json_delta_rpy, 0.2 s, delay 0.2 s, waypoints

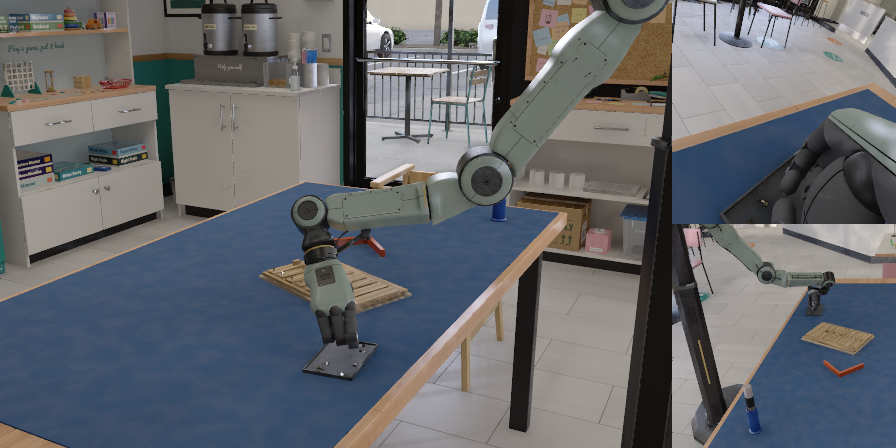R 568 10 21, -24 2 -97, 9 100 0, 0, tips 22 43 128, 24 70 130, 8 53 89, -13 48 79. Base. Camera 757 1294 637, -12 -95 -28, -99 12 -1

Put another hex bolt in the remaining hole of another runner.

{"arm": {"position": {"x": -2.9, "y": 0.4, "z": -3.3}, "rotation": {"roll": -0.1, "pitch": -0.1, "yaw": -0.1}, "thumb": {"thumb_x": 0.2, "thumb_y": -0.1, "thumb_z": -0.1}, "index": {"index_x": -0.4, "index_y": -0.1, "index_z": -0.1}, "middle": {"middle_x": 0.0, "middle_y": 0.0, "middle_z": 0.1}, "ring": {"ring_x": 0.0, "ring_y": 0.0, "ring_z": -0.9}}}
